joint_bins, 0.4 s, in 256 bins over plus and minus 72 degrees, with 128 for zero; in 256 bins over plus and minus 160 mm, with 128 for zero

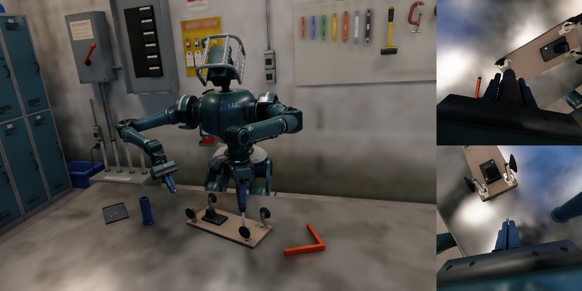R joints 75 60 -88 120 -103 47 1, 443 -124 82, 30 53 -79, 87 -49 0, 2. L joints 97 28 -92 56 -85 94 -32, 607 235 174, 1 -1 -100, -86 -51 0, 36. Torso joints 309. Base. Camera 1493 541 677, -87 -36 -32, -35 93 -10

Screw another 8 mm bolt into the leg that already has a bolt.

128 128 128 128 128 128 128 0 128 128 128 129 128 128 129 0 128 128 128 128
